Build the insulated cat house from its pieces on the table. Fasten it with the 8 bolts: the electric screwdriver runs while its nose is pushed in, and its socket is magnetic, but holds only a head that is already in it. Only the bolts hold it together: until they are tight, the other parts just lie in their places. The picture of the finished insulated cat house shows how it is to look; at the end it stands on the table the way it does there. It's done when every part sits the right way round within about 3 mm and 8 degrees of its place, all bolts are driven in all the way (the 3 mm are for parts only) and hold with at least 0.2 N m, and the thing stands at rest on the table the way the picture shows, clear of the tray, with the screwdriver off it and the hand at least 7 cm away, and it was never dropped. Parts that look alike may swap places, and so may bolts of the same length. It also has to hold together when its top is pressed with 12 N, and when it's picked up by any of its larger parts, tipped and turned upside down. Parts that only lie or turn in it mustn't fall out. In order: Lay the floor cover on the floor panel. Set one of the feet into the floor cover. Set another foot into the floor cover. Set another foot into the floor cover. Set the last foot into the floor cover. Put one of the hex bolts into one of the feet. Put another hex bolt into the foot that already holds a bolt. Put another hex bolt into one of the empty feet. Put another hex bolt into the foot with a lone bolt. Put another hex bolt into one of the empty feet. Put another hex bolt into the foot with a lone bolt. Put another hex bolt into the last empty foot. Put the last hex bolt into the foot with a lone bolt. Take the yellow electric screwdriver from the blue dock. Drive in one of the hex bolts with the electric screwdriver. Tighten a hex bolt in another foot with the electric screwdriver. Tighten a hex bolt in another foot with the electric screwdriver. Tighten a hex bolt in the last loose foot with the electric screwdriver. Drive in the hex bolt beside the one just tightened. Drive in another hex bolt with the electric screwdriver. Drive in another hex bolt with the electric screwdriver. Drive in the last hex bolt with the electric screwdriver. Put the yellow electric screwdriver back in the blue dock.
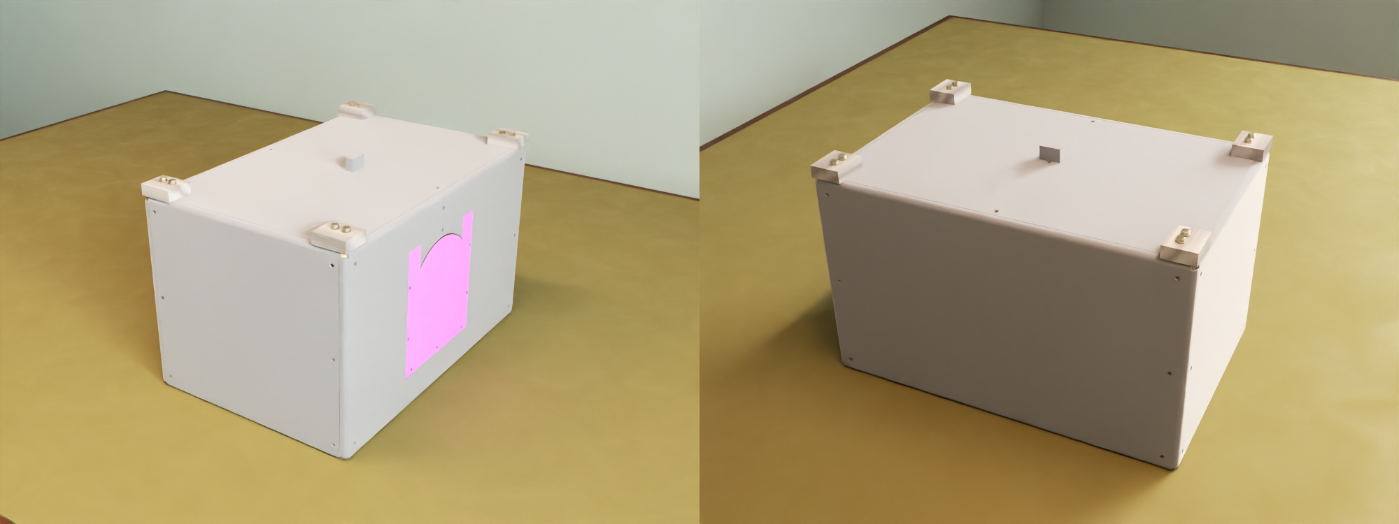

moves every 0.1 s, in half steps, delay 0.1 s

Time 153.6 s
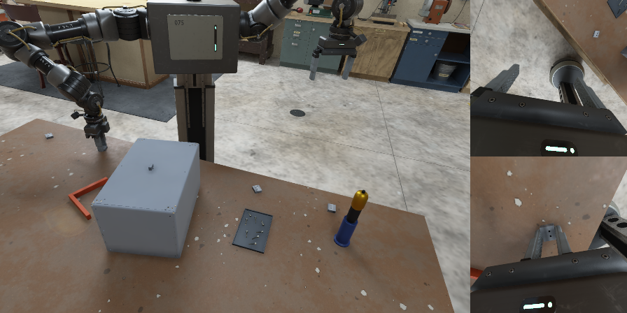C536 R367672487500600500499500600026e316569493 L582580472500600500402500481110e586495534

hold
R500500500500500500504
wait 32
R500498500
R500492500
R500484497500496500500
R499474486500488500500
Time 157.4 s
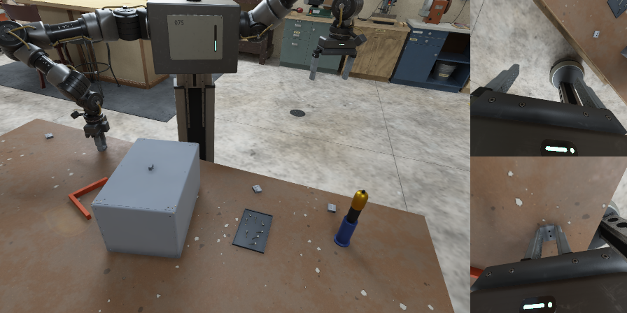C536 R367671487500600500498500600025e315568493 L581580472500600500402500481110e586495534

R499466470500476500500
R497460451500458500500
R494458432500442500500
R489460416500428500500
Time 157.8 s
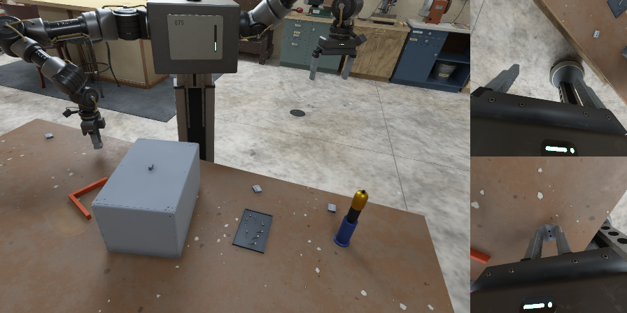C536 R367663477500600500470501596025e315564493 L582580472500600500402500481110e586495534

R492464407502420501500
R501462405500416500500
R513458409500414500500
R528454419499414502500e538470448
